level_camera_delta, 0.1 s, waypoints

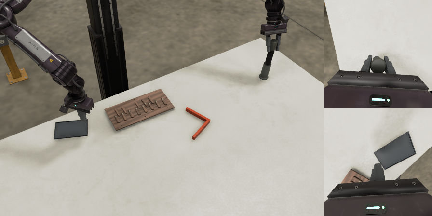R -340 1057 912, 0 100 1, -94 0 33, 0. L 541 959 1274, 9 89 -45, -98 0 -19, 34. Base. Camera 1148, 0 74 68, 100 0 0

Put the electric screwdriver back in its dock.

R500500500499499500500 L499501501501501501528 B500500500
